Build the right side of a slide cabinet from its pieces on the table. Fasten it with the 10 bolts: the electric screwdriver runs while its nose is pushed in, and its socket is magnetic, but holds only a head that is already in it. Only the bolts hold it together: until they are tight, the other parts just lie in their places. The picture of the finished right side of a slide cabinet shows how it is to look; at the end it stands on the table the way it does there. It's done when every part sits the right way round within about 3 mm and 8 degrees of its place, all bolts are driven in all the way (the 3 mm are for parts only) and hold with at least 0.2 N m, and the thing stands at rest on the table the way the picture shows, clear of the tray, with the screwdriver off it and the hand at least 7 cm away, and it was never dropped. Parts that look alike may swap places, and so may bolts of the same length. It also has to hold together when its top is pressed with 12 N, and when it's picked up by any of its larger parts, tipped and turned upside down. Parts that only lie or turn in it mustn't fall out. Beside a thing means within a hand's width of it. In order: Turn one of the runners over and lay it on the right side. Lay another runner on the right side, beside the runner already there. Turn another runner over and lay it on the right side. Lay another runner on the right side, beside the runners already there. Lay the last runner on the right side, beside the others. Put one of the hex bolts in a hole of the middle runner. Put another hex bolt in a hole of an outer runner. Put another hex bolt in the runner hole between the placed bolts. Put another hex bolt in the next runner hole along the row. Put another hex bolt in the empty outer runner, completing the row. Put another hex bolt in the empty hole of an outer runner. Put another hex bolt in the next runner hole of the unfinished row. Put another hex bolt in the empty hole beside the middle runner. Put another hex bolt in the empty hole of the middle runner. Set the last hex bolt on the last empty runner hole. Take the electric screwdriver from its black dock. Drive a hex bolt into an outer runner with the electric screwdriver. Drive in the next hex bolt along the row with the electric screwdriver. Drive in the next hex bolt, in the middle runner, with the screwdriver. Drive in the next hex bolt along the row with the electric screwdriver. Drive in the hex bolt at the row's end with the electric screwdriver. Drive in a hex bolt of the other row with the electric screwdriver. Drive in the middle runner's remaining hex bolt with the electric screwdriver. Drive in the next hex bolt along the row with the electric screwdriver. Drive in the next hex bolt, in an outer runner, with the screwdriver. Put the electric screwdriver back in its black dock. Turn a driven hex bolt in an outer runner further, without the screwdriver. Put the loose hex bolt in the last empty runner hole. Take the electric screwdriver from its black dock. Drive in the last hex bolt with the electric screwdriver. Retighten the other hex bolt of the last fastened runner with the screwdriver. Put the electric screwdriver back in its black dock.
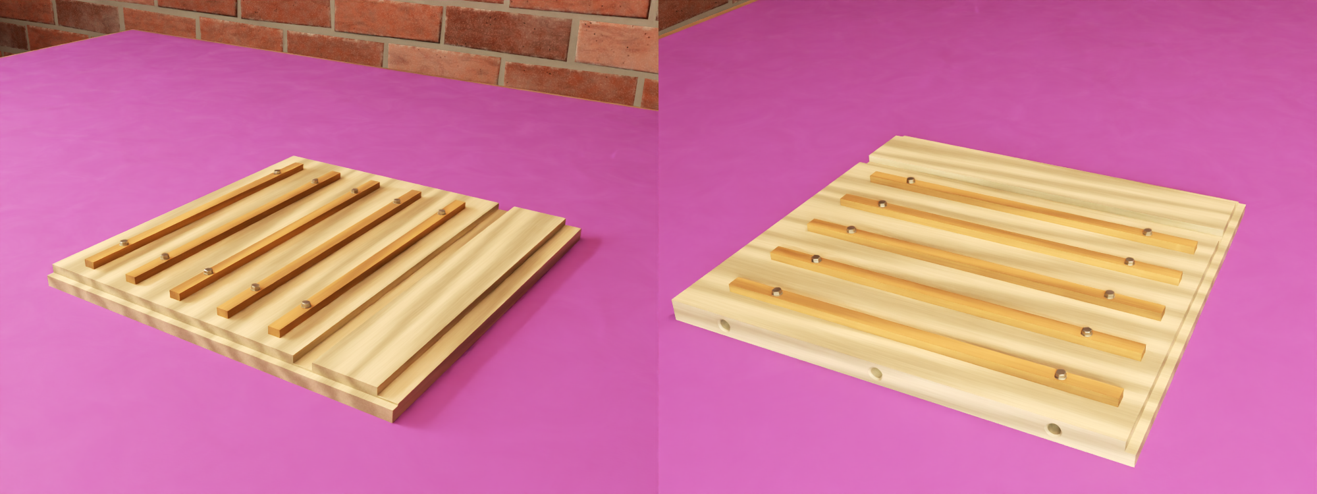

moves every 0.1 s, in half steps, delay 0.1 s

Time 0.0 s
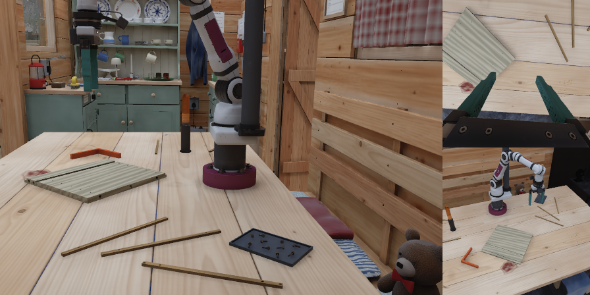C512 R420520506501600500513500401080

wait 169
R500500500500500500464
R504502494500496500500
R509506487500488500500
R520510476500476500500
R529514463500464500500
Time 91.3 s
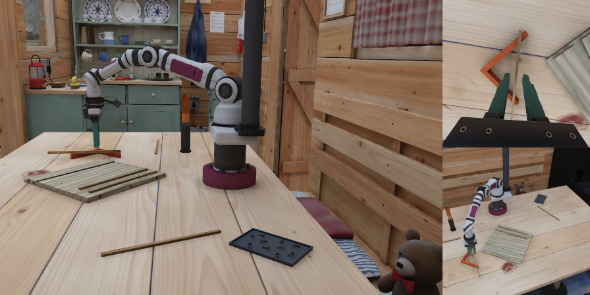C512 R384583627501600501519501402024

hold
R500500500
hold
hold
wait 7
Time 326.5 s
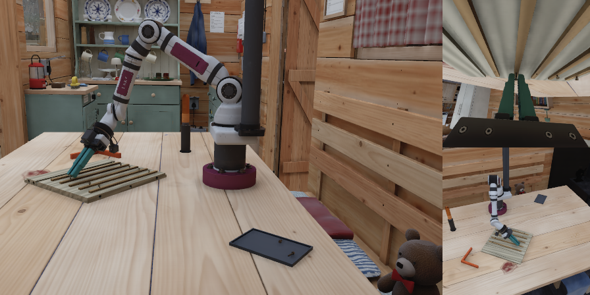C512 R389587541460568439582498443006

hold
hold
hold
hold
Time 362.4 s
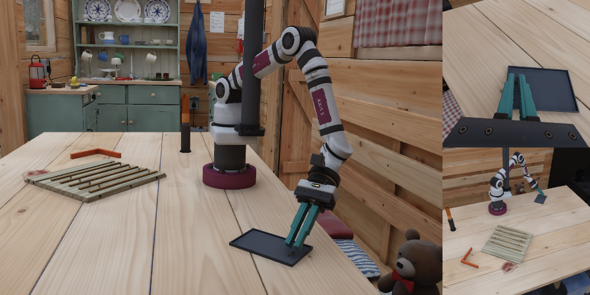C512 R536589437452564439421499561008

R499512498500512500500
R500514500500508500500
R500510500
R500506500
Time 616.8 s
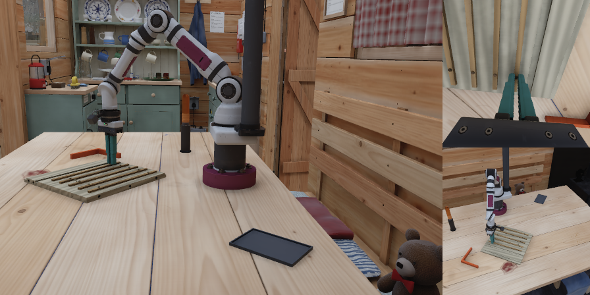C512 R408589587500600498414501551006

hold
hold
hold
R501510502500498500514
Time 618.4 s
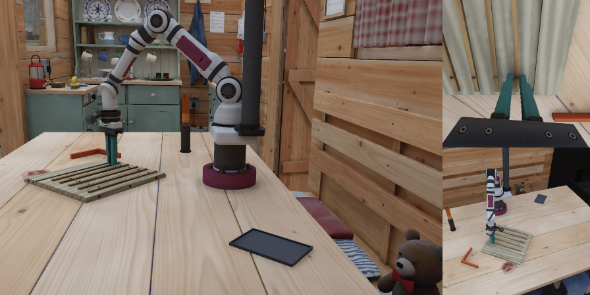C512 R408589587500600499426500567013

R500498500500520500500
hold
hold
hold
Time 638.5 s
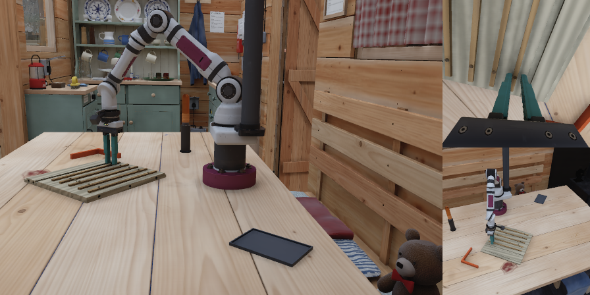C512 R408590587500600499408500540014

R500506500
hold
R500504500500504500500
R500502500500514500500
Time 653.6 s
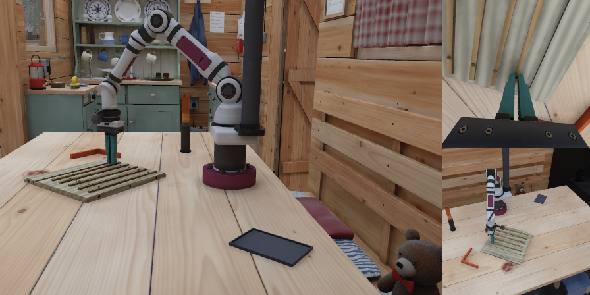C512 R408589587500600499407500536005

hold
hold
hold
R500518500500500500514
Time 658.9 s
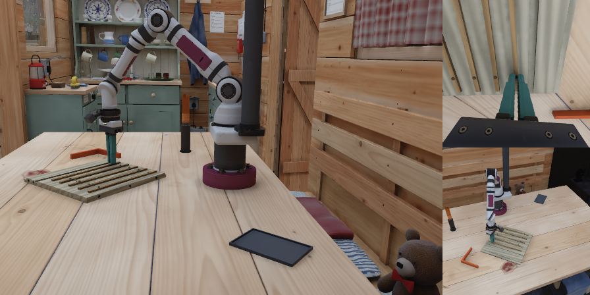C512 R408589587500600499425500566005

hold
R500502500
R500506500
R500508500
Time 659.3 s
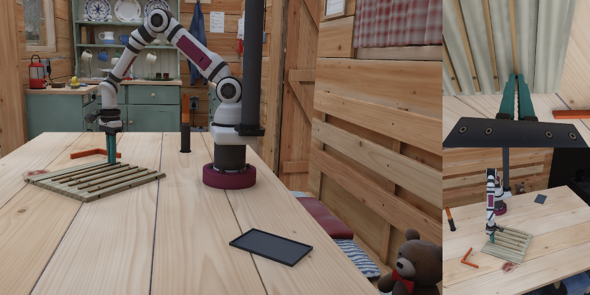C512 R408589587500600499425500566005

R500512500
R500512500
R500516500
R500518500500498500500
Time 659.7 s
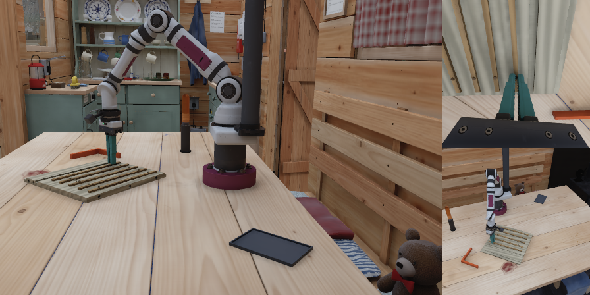C512 R408589587500600499425500566005

R500518500500492500500
R500518500500486500500
R500518500500484500500
R500518500500484500500
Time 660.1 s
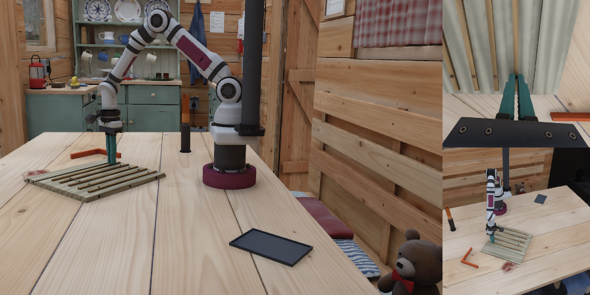C512 R408589587500600499420500560005

R500518500500484500500
R500518500500484500500
R500518500500484500500
R500518500500484500500
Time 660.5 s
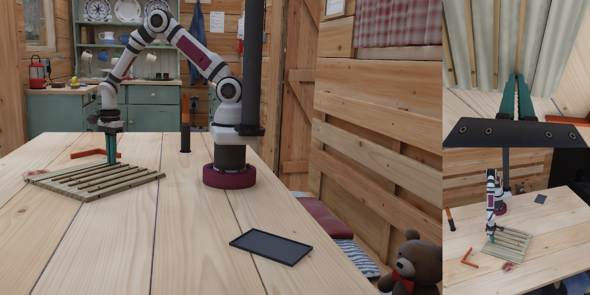C512 R408589587500600499415500553005

R500516500500484500500
R500516500500484500500
R500516500500484500500
R500518500500484500500
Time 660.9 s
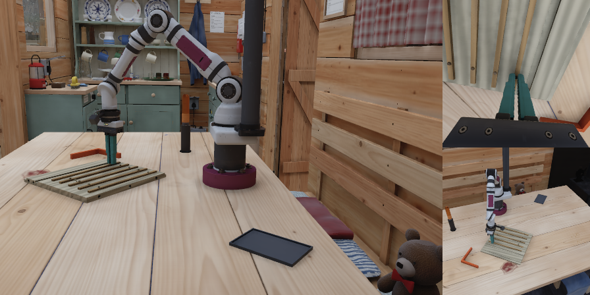C512 R408589587500600499410500544005

R500518500500484500500
R500518500500484500500
R501518502500484500500
R501518502500486500500
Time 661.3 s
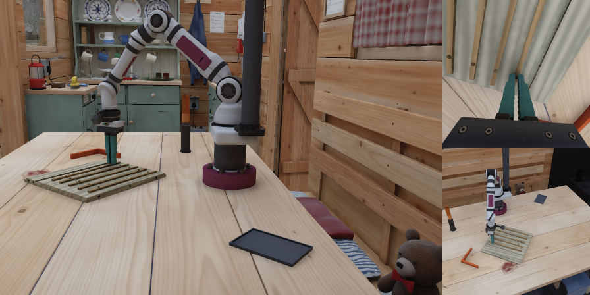C512 R408589587500600499406500534005

hold
hold
hold
hold
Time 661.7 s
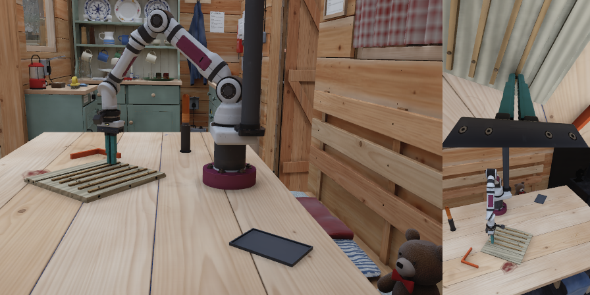C512 R408589587500600499405500530005

R501518502500500500515
R501518502500500500508
hold
hold
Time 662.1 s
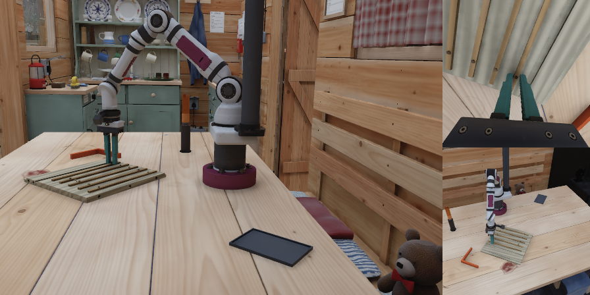C512 R407589587499600499405500530019

hold
R500516500
R500514500500502500500
R500512500500510500500
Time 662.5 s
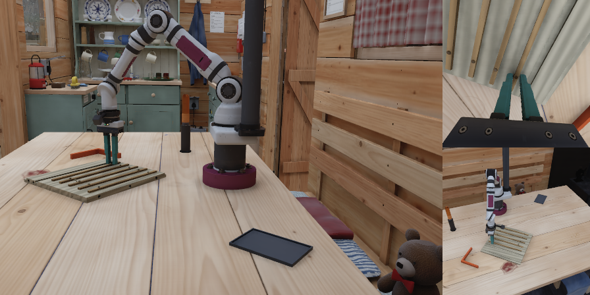C512 R408589587500600499405501530014

R500510500499518503500
R502506499499530503500
R502500499500538500500
R502498499500536500500
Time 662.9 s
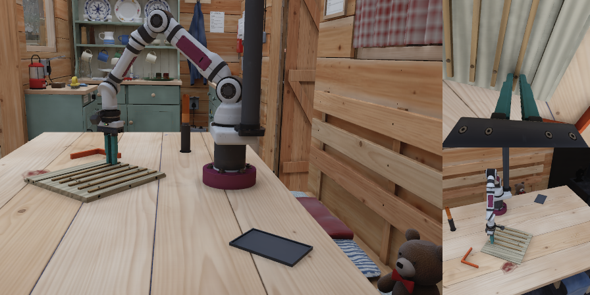C512 R408589587500600499412501548013

R500496500500526500500
hold
R500498500500504500500
hold
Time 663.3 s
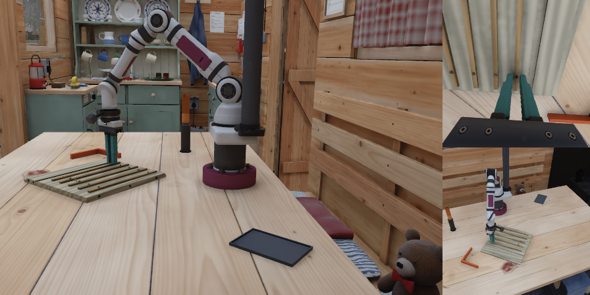C512 R408589587500600499418501558013

hold
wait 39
R500500500500500500503
hold
R498500501500502500495
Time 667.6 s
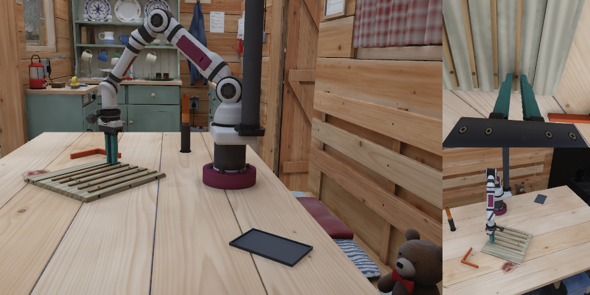C512 R408589587500600499419500558016

hold
hold
hold
R500502500500500500489
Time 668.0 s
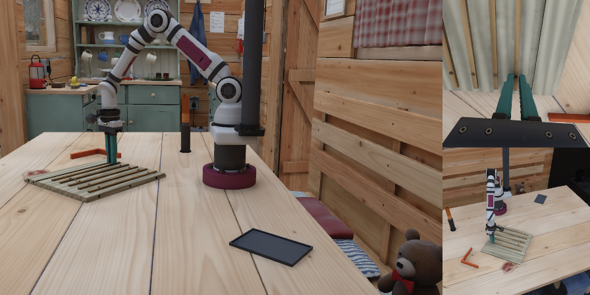C512 R408589587500600499419500559011

hold
hold
hold
hold
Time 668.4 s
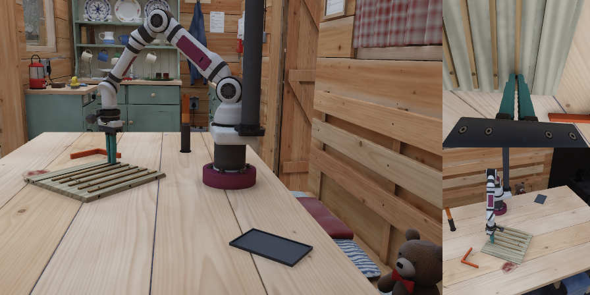C512 R408589587500600499419501559005

hold
hold
hold
hold
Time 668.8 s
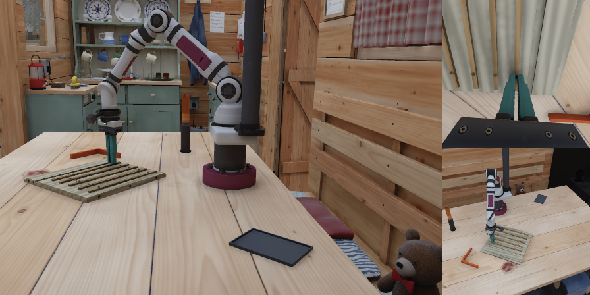C512 R408589587500600499419501559005

hold
R500500500501496502500
R498500501501492502500
R498500501500490500500
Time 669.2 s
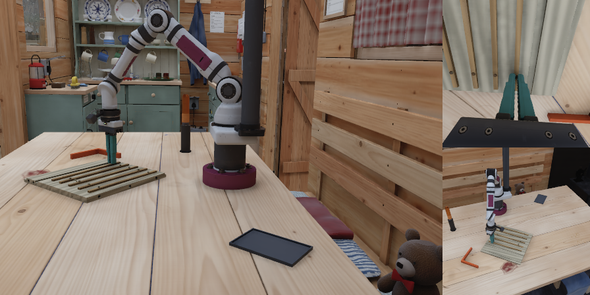C512 R408589587500600500418500557005

R498500501498490501500
R498500501500490500500
R500500500500490500500
R499500498500490500500
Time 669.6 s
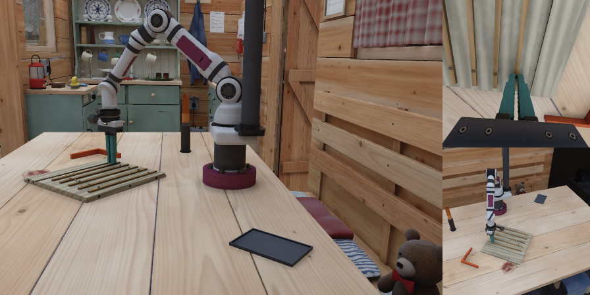C512 R408589587500600499414501552005

R499500498501492502500
R499500498500494500500
hold
hold
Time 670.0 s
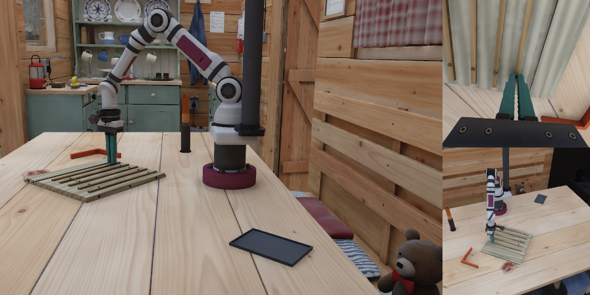C512 R408589587500600499412500547005

hold
hold
R500500500498498501500
R500500500498494501500
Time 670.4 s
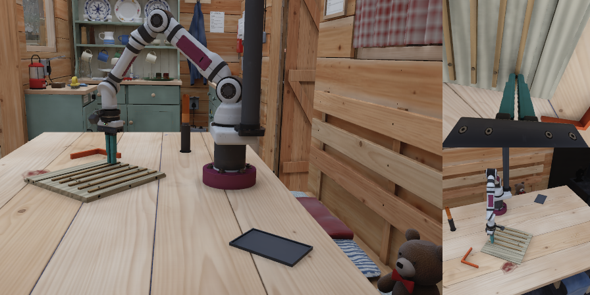C512 R408589587500600499412500547005

R500500500500492500500
R500500500500490500500
R500500500500490500500
R499502498500490500500
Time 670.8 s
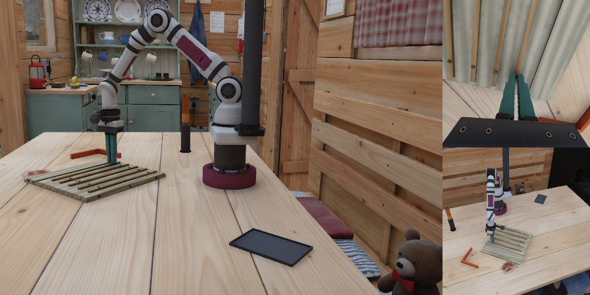C512 R408589587500600499409500541005

R499502498500490500500
R499500498500490500500
R499500498500492500500
hold
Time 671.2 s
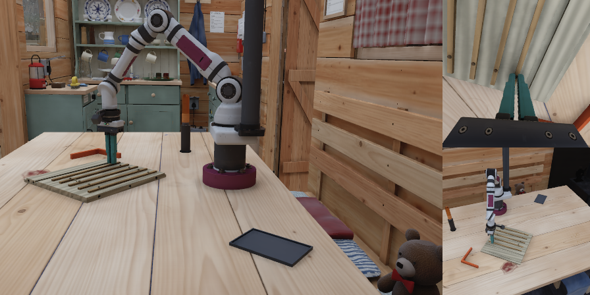C512 R408589587500600499406500535005

hold
hold
hold
hold
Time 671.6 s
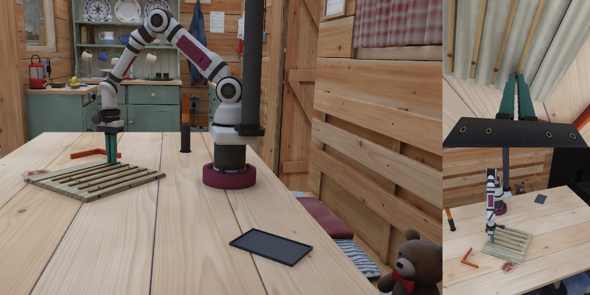C512 R408589587500600499406500534005

R499500498500496500500
R499500498498492501500
R499500498498490501500
R499500498500490500500
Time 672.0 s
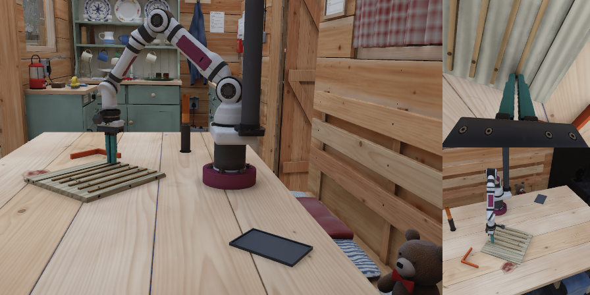C512 R408589587500600499405500531005

R499500498500490500500
R500500500500490500500
R500502500500490500500
R500502500500490500500
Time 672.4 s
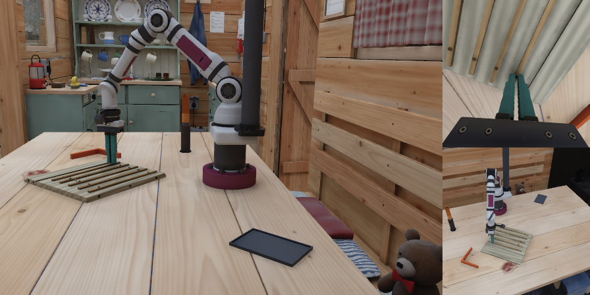C512 R408589587500600499403500524005

hold
hold
hold
hold
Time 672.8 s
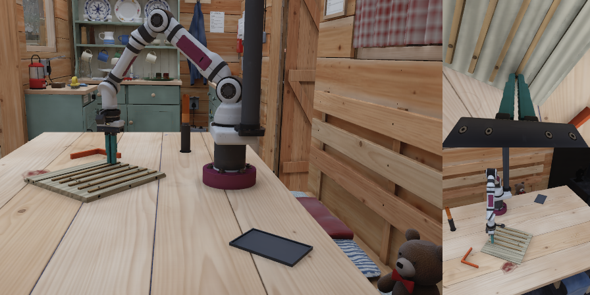C512 R408589587500600500402500521005

R500502500500500500514
R500502500500500500508
hold
hold
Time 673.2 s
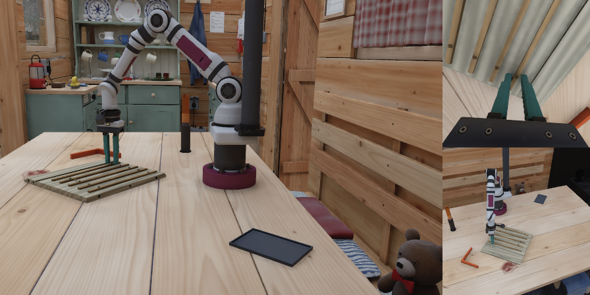C512 R408589587500600500402500521019

hold
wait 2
R500498500498508501500
R500498500498518501500
R500500500500532500500
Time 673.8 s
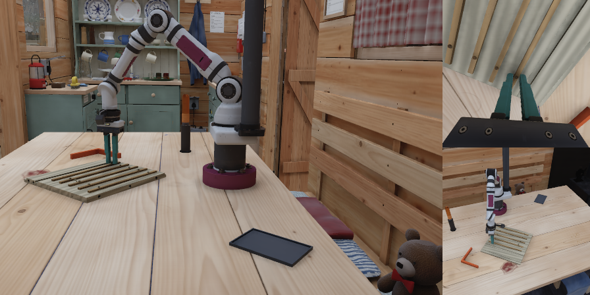C512 R408589587500600499403500523013

R500500500500540500500
R500500500500538500500
R500500500500530500500
R500500500500518500500
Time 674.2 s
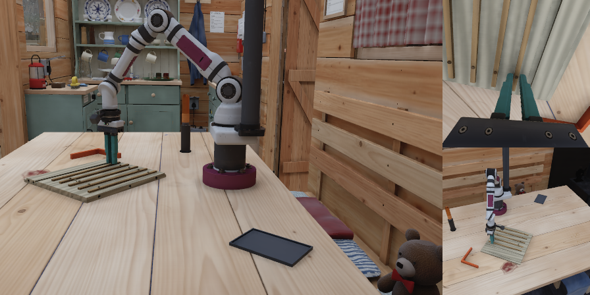C512 R408589587499600499412500548013

hold
hold
hold
hold
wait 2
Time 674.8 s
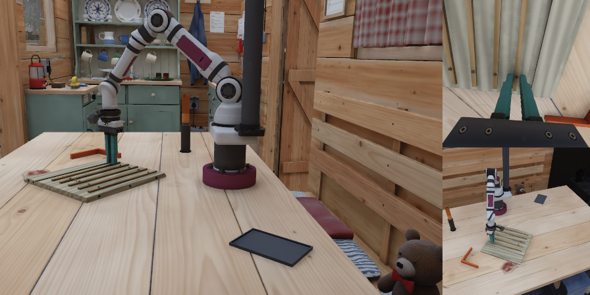C512 R408589587499600499415500553013

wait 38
R500500500500500500503
R500500500500502500500
R500500500500504500500
R501500502500504500495
hold
hold
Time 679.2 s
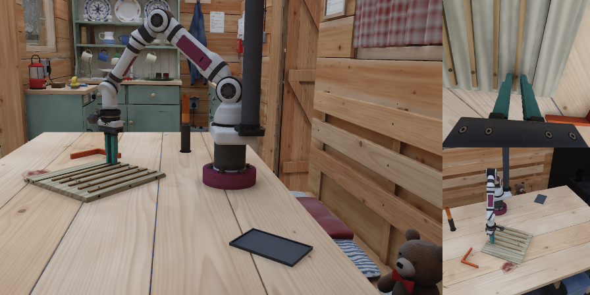C512 R408589587499600499416500555016

R500500500500500500489
hold
hold
hold
